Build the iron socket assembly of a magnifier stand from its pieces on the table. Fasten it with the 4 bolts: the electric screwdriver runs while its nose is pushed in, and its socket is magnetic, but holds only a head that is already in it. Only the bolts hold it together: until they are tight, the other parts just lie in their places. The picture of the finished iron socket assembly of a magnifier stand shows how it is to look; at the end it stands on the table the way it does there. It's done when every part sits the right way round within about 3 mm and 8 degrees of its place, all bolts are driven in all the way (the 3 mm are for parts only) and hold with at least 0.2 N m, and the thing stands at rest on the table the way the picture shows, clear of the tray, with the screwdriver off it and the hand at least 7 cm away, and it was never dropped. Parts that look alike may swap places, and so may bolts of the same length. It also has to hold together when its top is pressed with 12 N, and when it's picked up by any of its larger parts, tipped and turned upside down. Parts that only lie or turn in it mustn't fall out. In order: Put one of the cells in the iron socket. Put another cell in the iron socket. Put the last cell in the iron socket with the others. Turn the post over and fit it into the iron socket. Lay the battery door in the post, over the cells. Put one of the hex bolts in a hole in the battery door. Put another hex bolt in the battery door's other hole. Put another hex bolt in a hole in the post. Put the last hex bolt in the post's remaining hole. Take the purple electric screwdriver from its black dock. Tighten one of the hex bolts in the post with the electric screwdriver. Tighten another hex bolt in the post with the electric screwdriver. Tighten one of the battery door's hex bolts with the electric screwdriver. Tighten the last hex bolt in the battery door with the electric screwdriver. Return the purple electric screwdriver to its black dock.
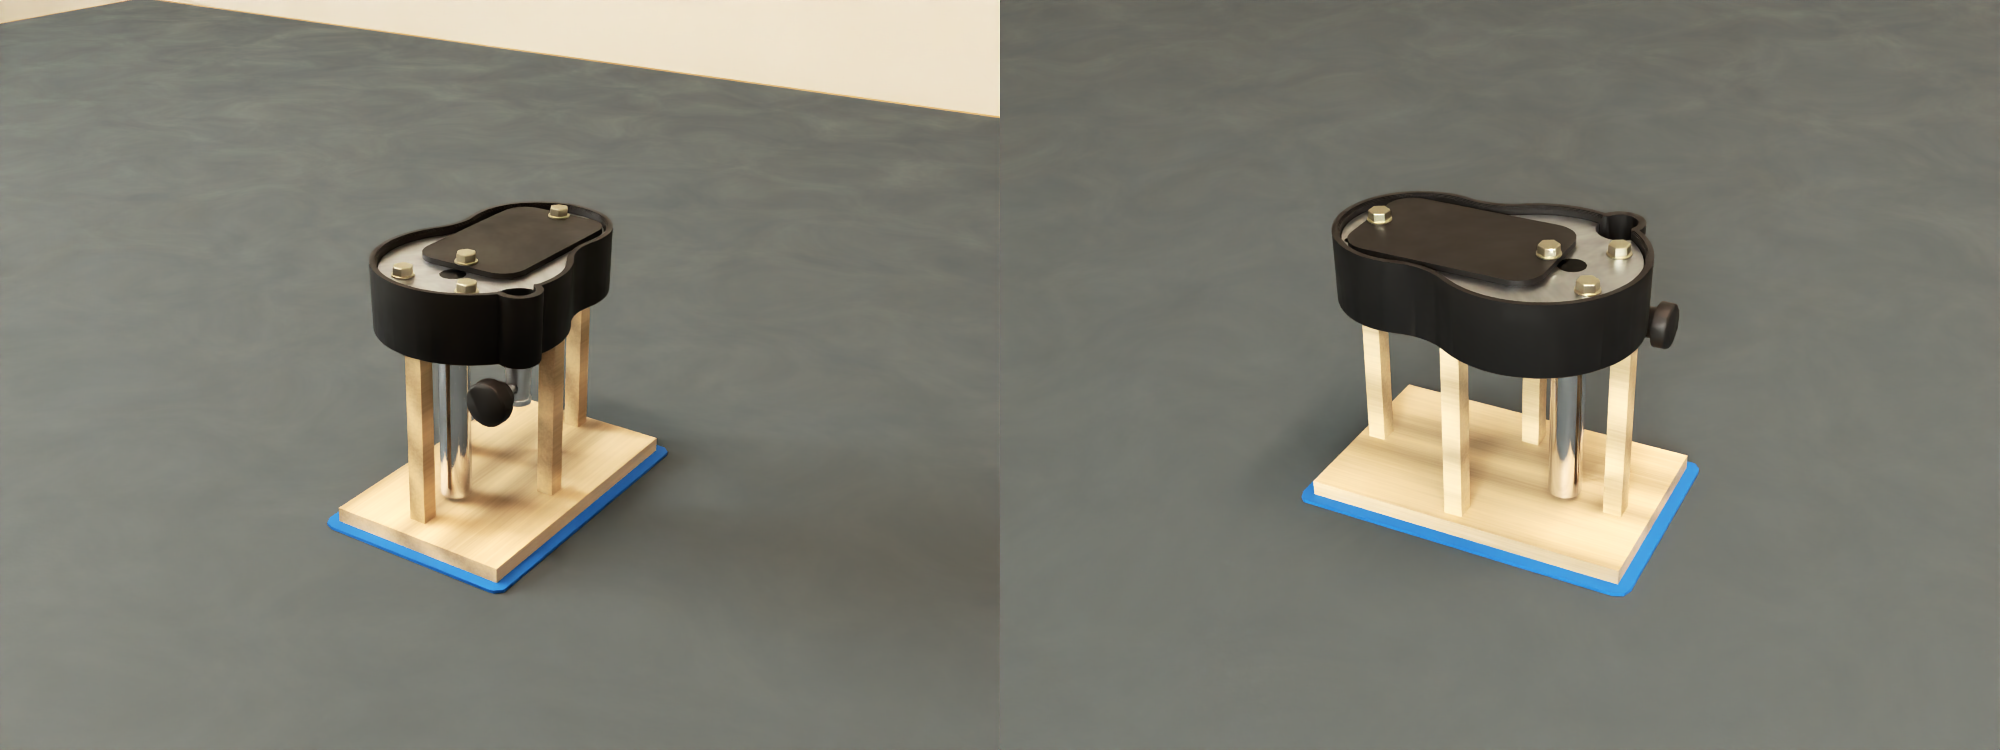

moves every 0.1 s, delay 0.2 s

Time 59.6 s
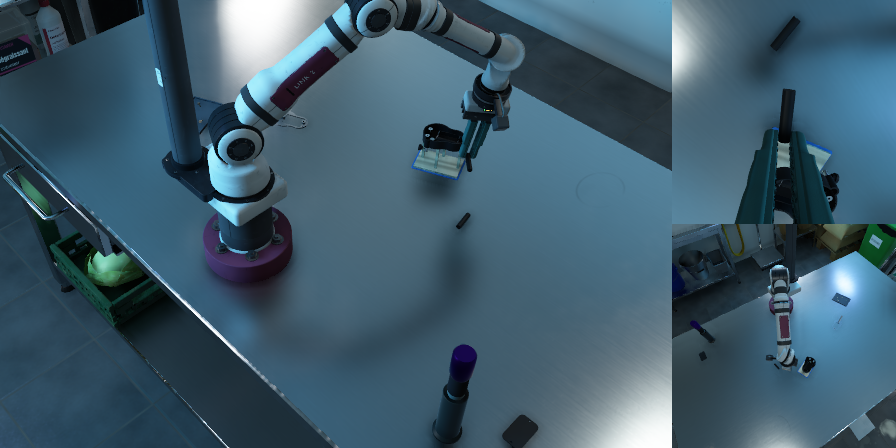C547 R569750533489599506401489491009

R488496527505468499500
R489497527505468499500
R489497526505468499500
R488496526505468499500
R488498525505469499500
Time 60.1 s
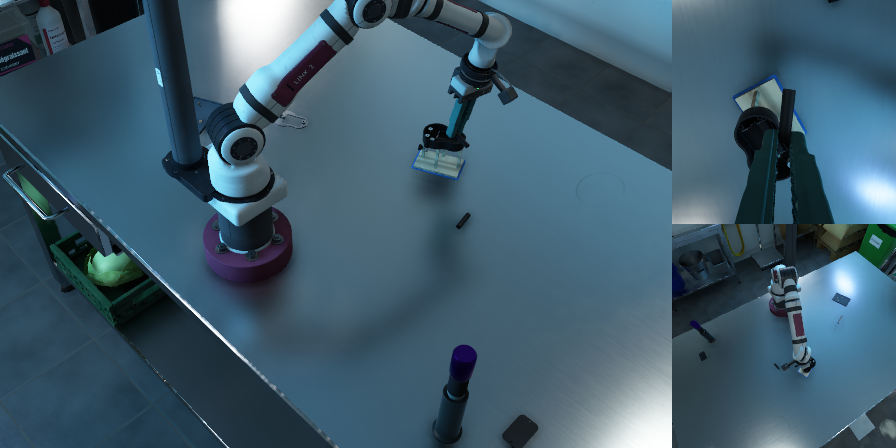C547 R563749547487599507423494436009

R489502523505470500500
R492509516504479500500
R496514508503489500500
R498512503
hold
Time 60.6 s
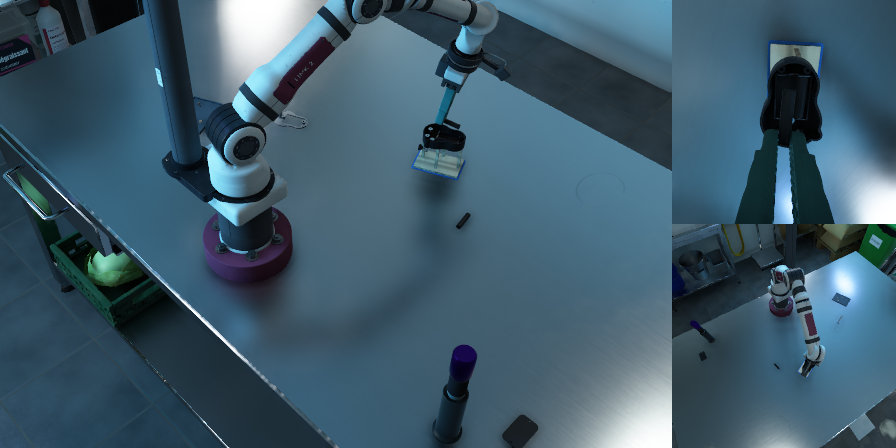C547 R558750558484598507462500408009

R500500500500500500500
hold
hold
hold
hold
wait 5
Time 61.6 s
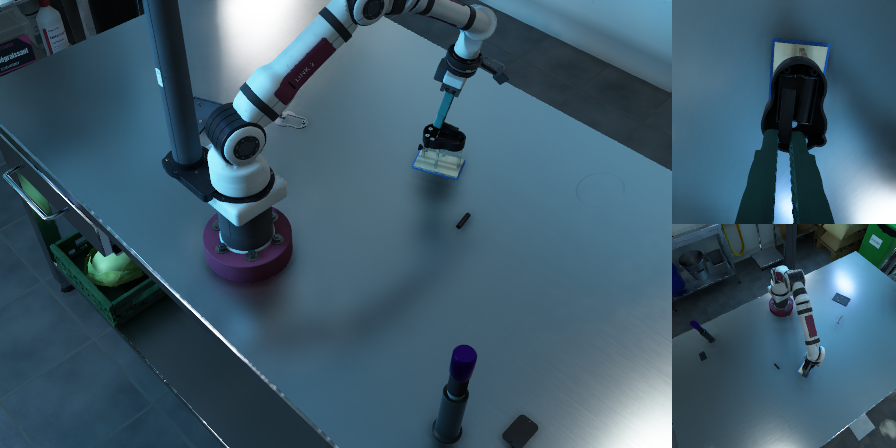C547 R557752558484598507464501407009

R500501500
R500503500
R500505500
R500505500
R500505500
R500506500
R501506500
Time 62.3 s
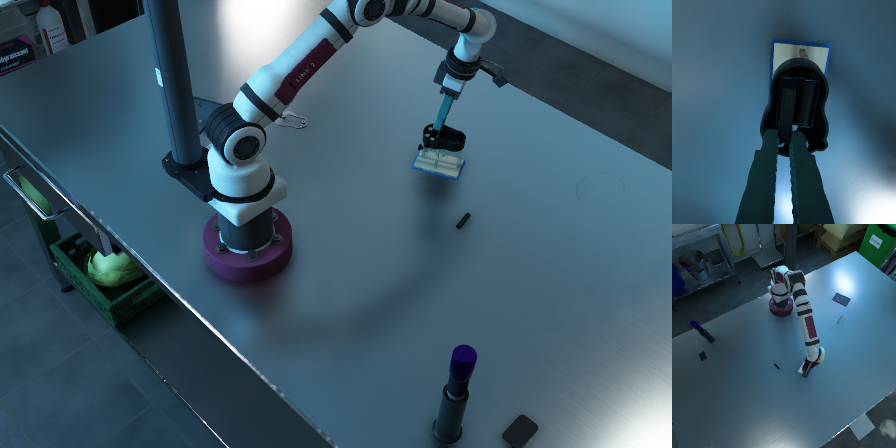C547 R557754558484598507464501407009

R501505500
R501504500
R501503500
R502501500
R503500499
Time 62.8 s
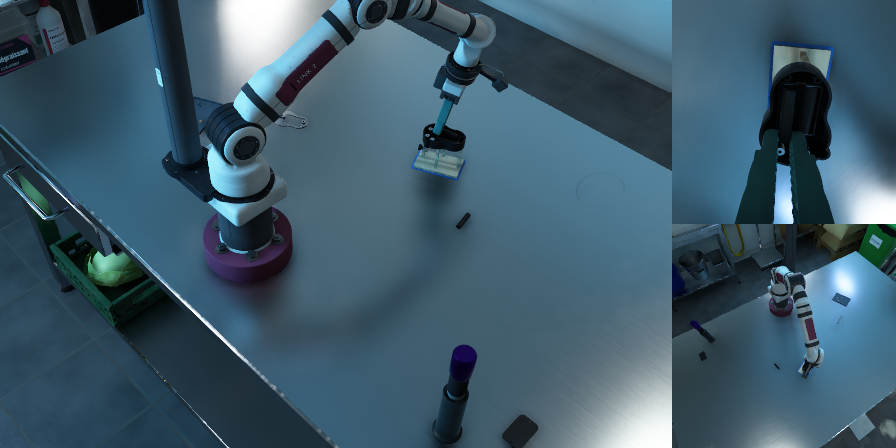C547 R558757558484598507464501407009

hold
R502500499
hold
hold
R500500500
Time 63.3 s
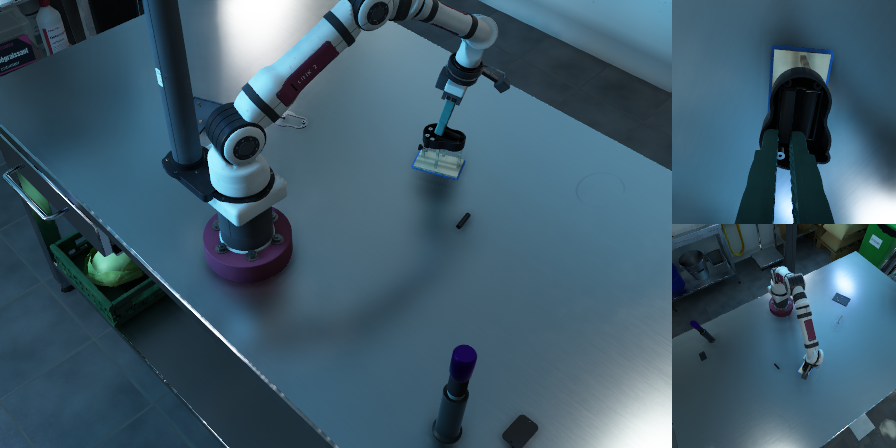C547 R559757558483598507464501407009

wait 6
R500501500
R499503499500500500505
R499503499500500500503
R500502499
R500500500
R500499500
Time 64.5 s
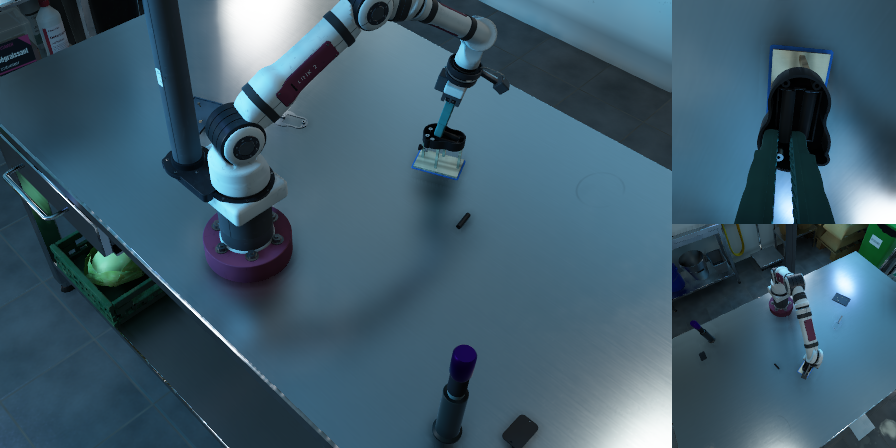C547 R558758558484598507464501407014

R500495500
R500490499
R500488500
R500489500500500500509
R500492500
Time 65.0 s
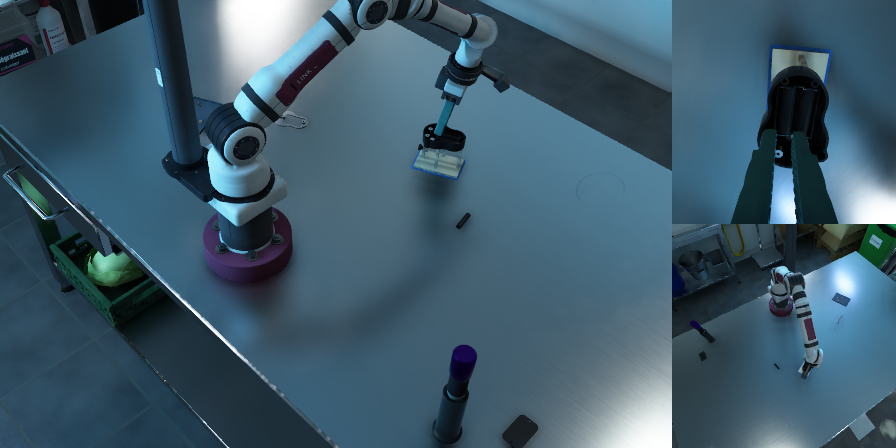C547 R558756558484598507464501407012

R500495500
hold
hold
hold
hold
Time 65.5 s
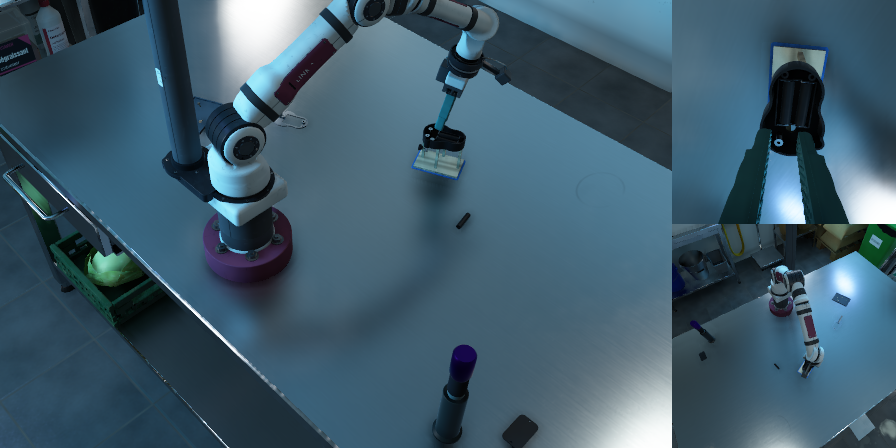C547 R558752558484598507464501407021

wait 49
R501497497499504500496
R502492491497510500500
R504491485495517501500
R506492481492524501500
R507495478491528501500
R507498476490529500500
R508500475490530500500
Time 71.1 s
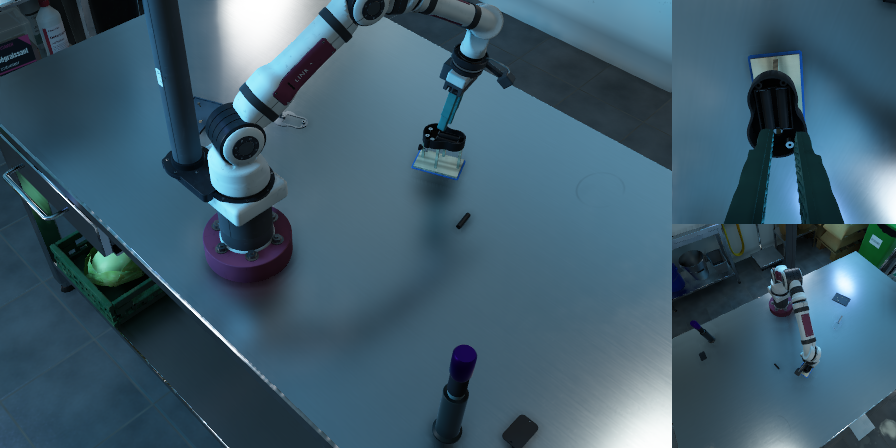C547 R560749552484599504443495418017

R508501474490530499500
R509504475491529499500
R509506477491529498500
R509509478490529498500
R508510477490529498500
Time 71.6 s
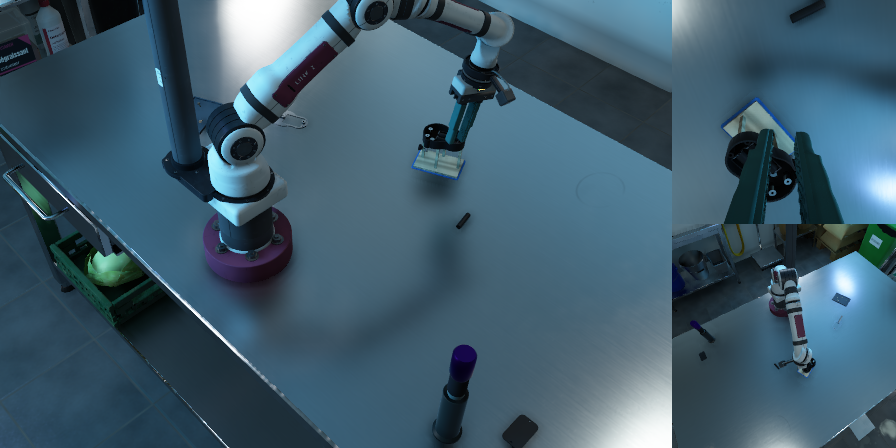C547 R564749539485599496409485461017

R508511477491529497500
R508512476491529496500
R507514476490529495500
R507517477490529495500
R506520478491528495500
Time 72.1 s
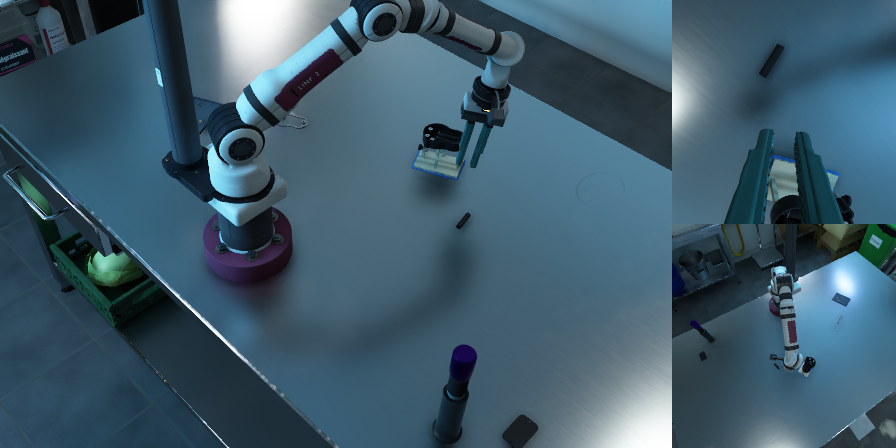C547 R569755527486598488402488516017

R505522479493525495500
R502523483495518496500
R500522490497508498500
R499517495
hold
